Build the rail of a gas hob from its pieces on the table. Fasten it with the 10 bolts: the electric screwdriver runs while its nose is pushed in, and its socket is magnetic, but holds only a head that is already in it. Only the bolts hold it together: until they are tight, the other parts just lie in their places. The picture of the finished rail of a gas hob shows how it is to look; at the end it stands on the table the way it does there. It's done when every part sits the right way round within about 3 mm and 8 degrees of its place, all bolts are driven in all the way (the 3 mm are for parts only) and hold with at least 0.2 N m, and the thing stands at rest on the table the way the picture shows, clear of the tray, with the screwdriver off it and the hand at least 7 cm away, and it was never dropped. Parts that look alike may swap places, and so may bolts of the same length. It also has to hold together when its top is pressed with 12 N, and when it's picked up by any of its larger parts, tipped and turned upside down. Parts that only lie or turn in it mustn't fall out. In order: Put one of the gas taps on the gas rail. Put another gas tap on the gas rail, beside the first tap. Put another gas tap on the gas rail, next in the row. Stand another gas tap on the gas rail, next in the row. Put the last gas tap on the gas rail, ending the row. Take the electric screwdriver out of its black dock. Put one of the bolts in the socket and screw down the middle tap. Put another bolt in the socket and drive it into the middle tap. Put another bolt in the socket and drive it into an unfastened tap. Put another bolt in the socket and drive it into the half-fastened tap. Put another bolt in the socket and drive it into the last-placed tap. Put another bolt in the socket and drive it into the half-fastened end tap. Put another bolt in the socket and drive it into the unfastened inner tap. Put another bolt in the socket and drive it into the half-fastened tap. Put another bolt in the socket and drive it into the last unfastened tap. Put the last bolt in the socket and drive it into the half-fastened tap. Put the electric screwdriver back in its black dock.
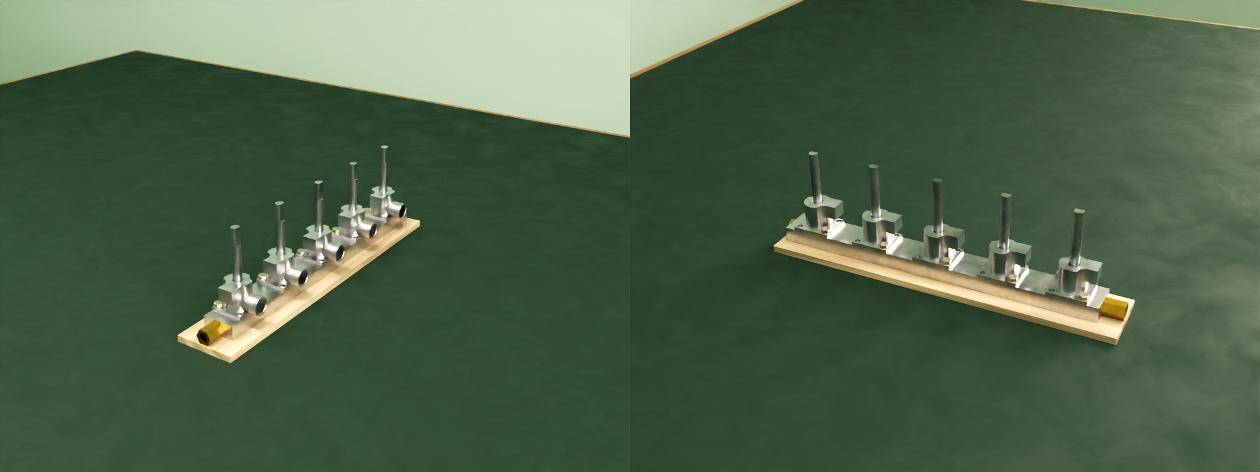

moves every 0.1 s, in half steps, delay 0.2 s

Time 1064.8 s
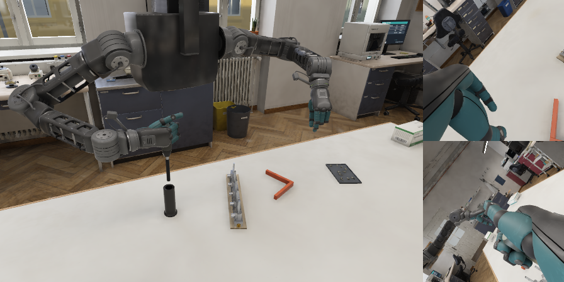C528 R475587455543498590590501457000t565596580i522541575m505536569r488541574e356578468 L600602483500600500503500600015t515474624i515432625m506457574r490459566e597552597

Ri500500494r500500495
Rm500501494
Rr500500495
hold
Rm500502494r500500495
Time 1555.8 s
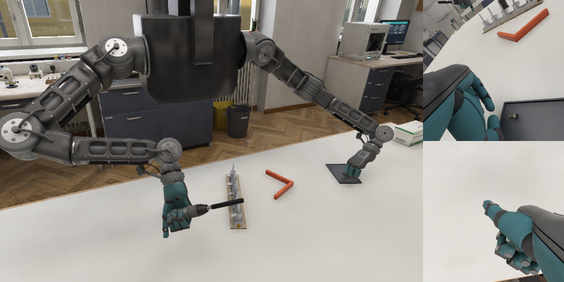C528 R478632375501517401530594516000t565596580i522533565m505531559r489531563e389575403 L651664488489599492581514556001t517465606i518441608m507457574r490459566e609583540

R452524497469486534500
R452522500469486534500
R451522503472488535500
R455520505476490530500
R468514505482492522500
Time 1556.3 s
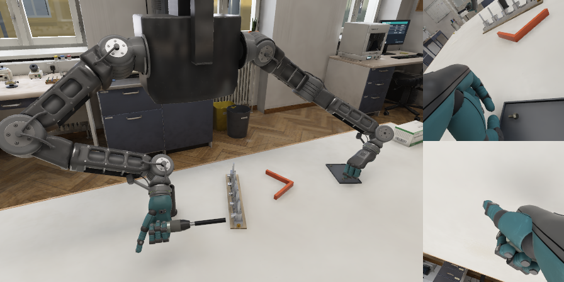C528 R467637374512491401500600491000t565596580i522533565m505531559r488531563e387577406 L651664488489599492581514556001t517465606i518441608m507457574r490459566e609583540

R481508504491496512500
R492502502
hold
hold
hold
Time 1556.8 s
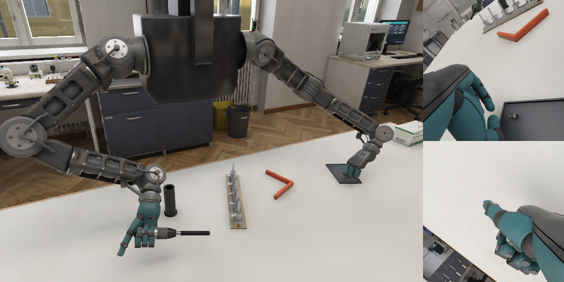C528 R461639376519482403486597479000t565596580i522533565m505531559r488531563e386578407 L651664488489599492581514556001t517465606i518441608m507457574r490459566e609583540

hold
hold
hold
hold
hold
hold
R500500500502500499500
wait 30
L500500500500504500500
L499502503500512500500
L496504505500522500500
L494506506500528500500
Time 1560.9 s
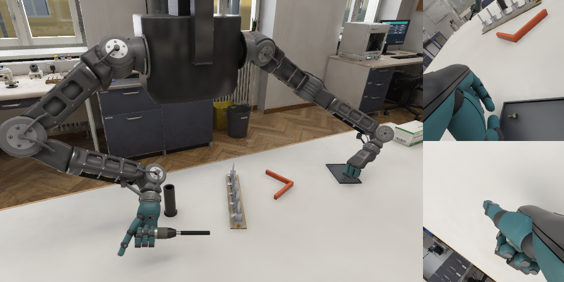C528 R461639376518483403487597480000t565596580i522533565m505531559r488531563e386578407 L651665488488599493584514553001t517465606i518441608m507457574r490459566e610583539

L494506506500532500500
L495506507500536500500
L494506510500536500500
L494508510500532500500
L495510507502526499500
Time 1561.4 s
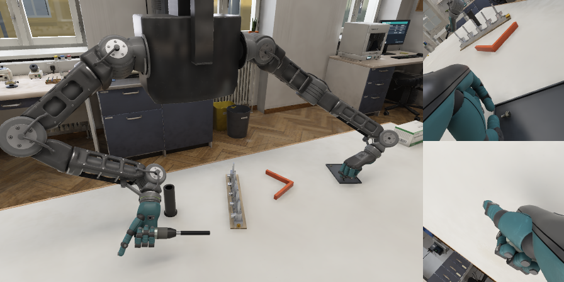C528 R461639376518483403487597480000t565596580i522533565m505531559r488531563e386578407 L649666491487599496596514526001t517465606i518441608m507457574r490459566e612583532

L499514505503520501500
L499516503
L499518498500504500500
L497516499
L498510501
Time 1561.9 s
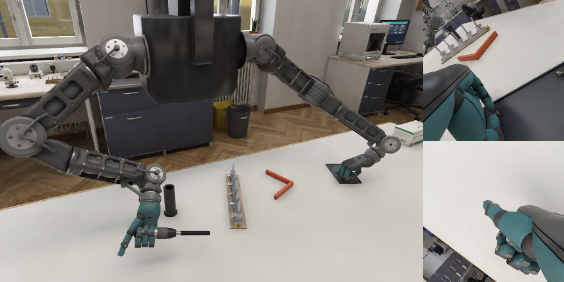C528 R461639376518483403487597480000t565596580i522533565m505531559r488531563e386578407 L649670492486599499598514511001t517465606i518441608m507457574r490459566e612585527

Lt500501501
R499498498502500499500 Lt500501502
Lt500497502i500505500
hold
Li500505500
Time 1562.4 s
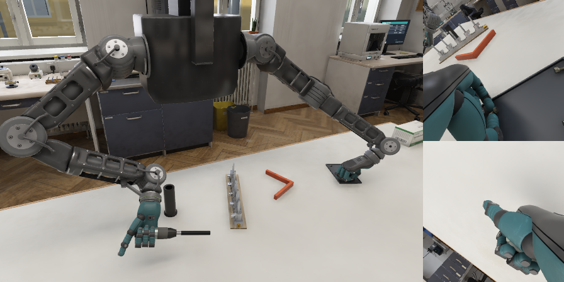C528 R461639376518483403487597480000t565596580i522533565m505531559r488531563e386578407 L649671492486599499599514511000t517463605i518442608m507457574r490459566e612585527

Li500505500
Lt501500499i501503498
Lt502493495i502509494m500500498r500500497
L497506499t502486491i503514490m500500497
Lt502484491i503515490m500500497r500500497
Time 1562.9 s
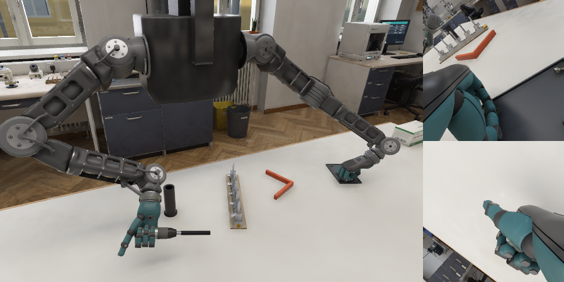C528 R461639375518483403487597480000t565596580i522533565m505531559r488531563e386578407 L649671492486599499598514511000t518461605i519447607m507457574r490459565e612585527

Lm500500497r500500497
Lm500500497r500500497
Lm500500497r500500497
Lm500500497r500500497
Lm500500497
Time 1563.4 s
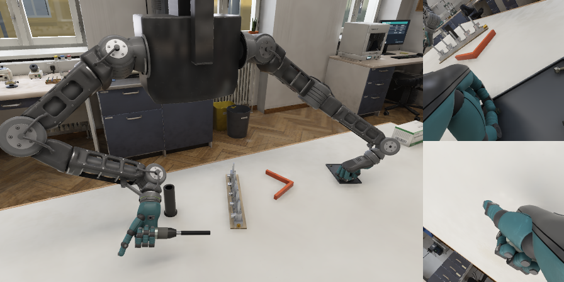C528 R461639376518483403487597480000t565596580i522533565m505531559r488531563e386578407 L649671492486599499598514511000t517460604i519447607m507457568r490459560e612585526

Lm500500497r500499497
Lm500500497
Lt503487492
L498500501t502491496i502511494m500499498r500499499
L498494501t502494498i502508496
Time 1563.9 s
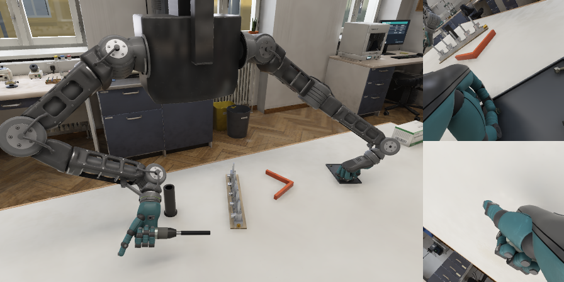C528 R461639376518483403487597480000t565596580i522533565m505531559r488531563e386578407 L649671492486599499598514511000t517460604i519447607m507457564r490458557e612585526

L500488500t501496498i501506496m500499499r499499499
L500480500t501497498i500504497
L500472500t501497499i498503498
R500500500 L498466501t501498499i499502498e506476527
L499476503i500502499m500500501r500500501
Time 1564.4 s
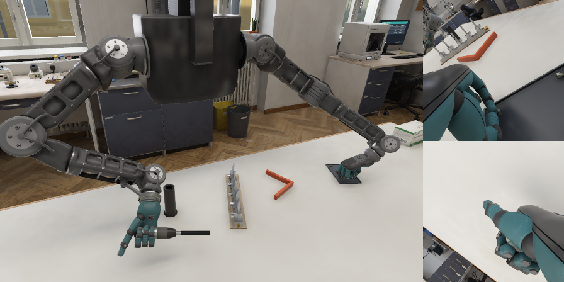C528 R461639375518483403487597480000t565596580i522533565m505531559r488531563e386578407 L649666492486599499598514511000t518461605i520447608m507455563r489457555e613583530

Lt501499500i500501499
L499500498m500500502r501501502
Lt500498499i500502499m500500502r501501502
Lt500498499m500500502
Lm500500502r500500502
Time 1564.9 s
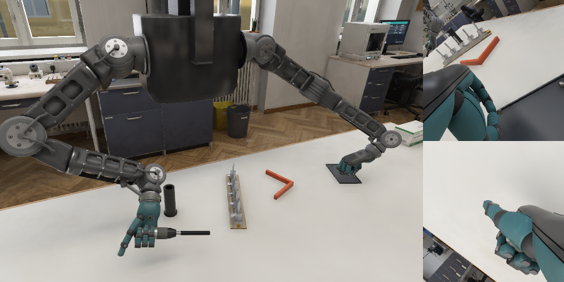C528 R461639376518483403487597480000t565596580i522533565m505531559r488531563e386578407 L649664492486599499598514511000t518461606i519447608m507455565r490458558e613581532

hold
Lm500501502
hold
Lr500501501
hold
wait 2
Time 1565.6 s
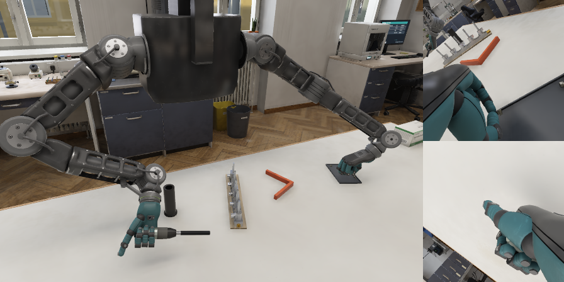C528 R461639376518483403487597480000t565596580i522533565m505531559r488531563e386578407 L649664492486599499598514511000t518461606i519447608m507457567r490459560e613581532

hold
hold
hold
hold
hold
hold
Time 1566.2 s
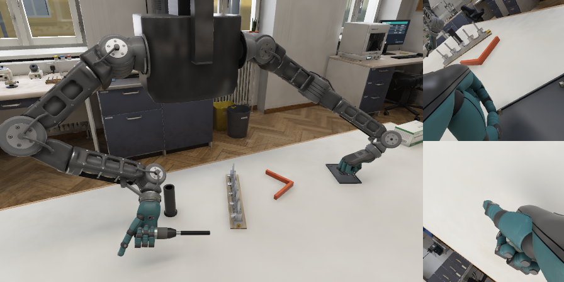C528 R461639376518483403487597480000t565596580i522533565m505531559r488531563e386578407 L649664492486599499598514511000t518461606i519447608m507457567r490459560e613581532

hold
hold
hold
hold
hold
L498500497500498500500
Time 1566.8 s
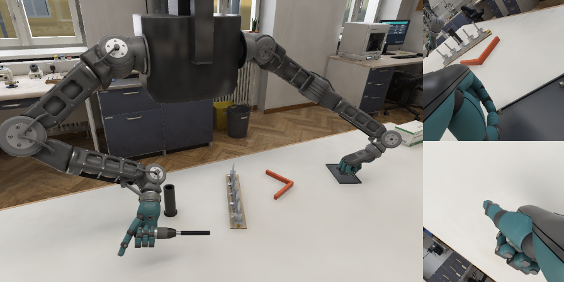C528 R461639376518483403487597480000t565596580i522533565m505531559r488531563e386578407 L649664492486599499598514511000t518461606i519447608m507457567r490459560e613581532

L491498492500496500500t499498499
L482498485501494502500
L471498478504492502500
L460498467505488504500t500498499
L446498459506482506500
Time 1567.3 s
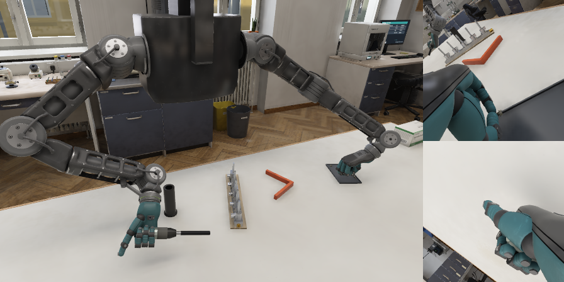C528 R461639376518483403487597480000t565596580i522533565m505531559r488531563e386578407 L646663490486599499598514514000t517461606i519447608m507457567r490459560e612581534

L435498455506478506500
L422496448506476506500
L414494443508474507500e484508528
L413492442509474508500
L417492440508472509500
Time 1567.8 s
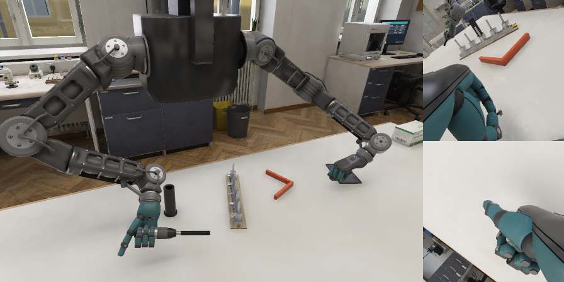C528 R461639376518483403487597480000t565596580i522533565m505531559r488531563e386578407 L629662478481598502593517533000t517461605i519447608m507457567r490459560e608583541

L416490438507472508500
L415492436507472508500
L415496436509472508500i500501500
L415500436509472508500
L414498434507474508500e481522495
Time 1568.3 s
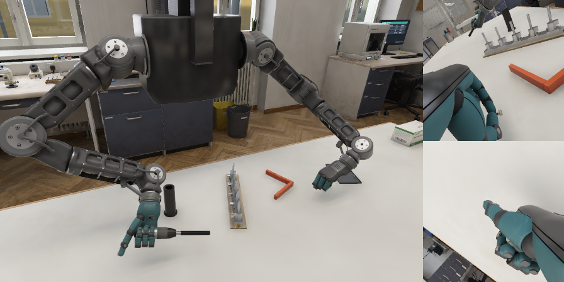C528 R461639376518483403487597480000t565596580i522533565m505531559r488531563e386578407 L603660460473596505578519559000t517460605i519447608m507457567r490459560e603588544

L415494436507474508500i500502499
L416492438508472507500
L416492438508472507500
L413494437507472508500
L412494435508472509500
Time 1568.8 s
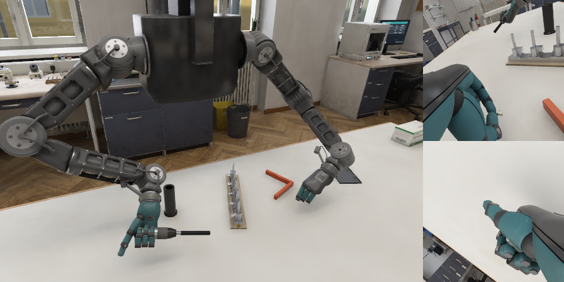C528 R461639376518483403487597480000t565596580i522533565m505531559r488531563e386578407 L582659445466594506562518576000t517460605i519447608m507457567r490459560e597595541

L412494435509472508500
L414494434508472507500
L413496437508472507500
L410496441508472507500
L410494444507472508500t501498499
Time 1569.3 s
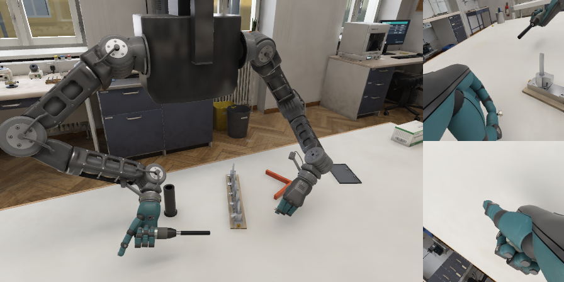C528 R461639376518483403487597480000t565596580i522533565m505531559r488531563e386578407 L558658427458591504539514591000t517460605i519447608m507457567r490459560e589604534

L410492444507472508500e430544467
L412492440508472507500
L416492438508474507500
L421492444508476507500
L429492453507480505500
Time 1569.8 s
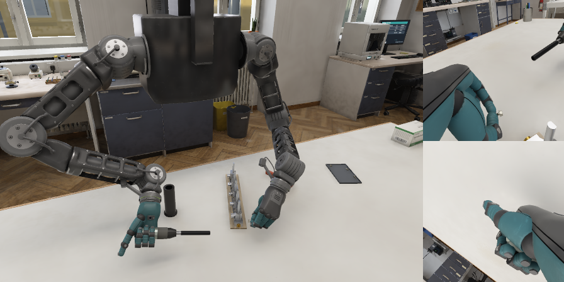C528 R461639376518483403487597480000t565596580i522533565m505531559r488531563e386578407 L531656409451587499512508599000t518460605i519447608m507457567r490459560e571615523

L437492463505484504500e445512469
L446492471504486502500e477506472
L459494477503490501500e499502475
L470496485e505500481
L480498493500498500500
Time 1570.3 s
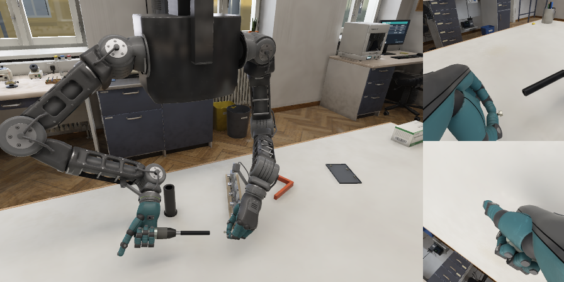C528 R461640376518483403487597480000t565596580i522533565m505531559r488531563e386578407 L516654400449586496497503600000t518460605i519447608m507457567r490459560e560619514

L487500498
hold
hold
hold
hold
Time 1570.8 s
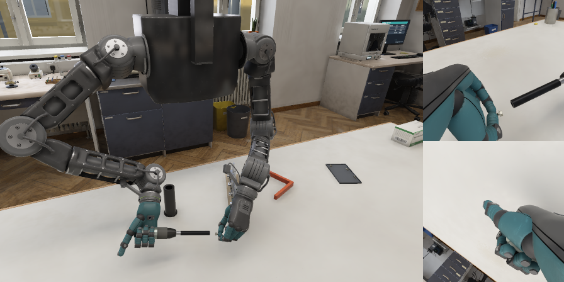C528 R461639376518483403487597480000t565596580i522533565m505531559r488531563e386578407 L512654399449586496496503600000t518460605i519447608m507457567r490459560e559619513

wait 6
Lt500498499
hold
hold
hold
hold
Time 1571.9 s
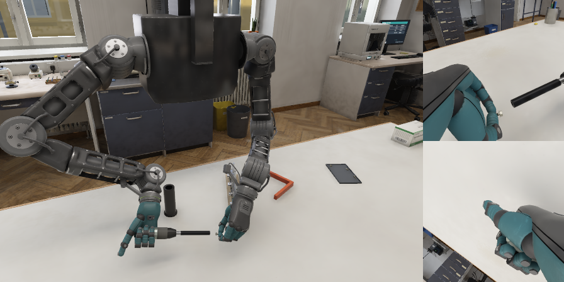C528 R461639376518483403487597480000t565596580i522533565m505531559r488531563e386578407 L512654399449586496496503600000t517460605i519447608m507457567r490459560e559619513

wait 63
L505500501
L513500506501500497500
L526502513500502493500
L541506518499504487500t500499500
L558510529501504481500
L577514537500504477500
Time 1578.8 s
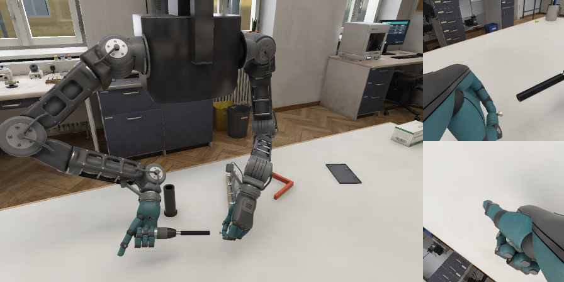C528 R461639375519483403487597480000t565596580i522533565m505531559r488531563e386578407 L519655402455589496498503600000t517460606i519447608m507457567r490459560e563618515

L587514542501506474500t500498499
L588514544501506474500
L586516545501506474500
L588518544501506474500
L585520543503508473500
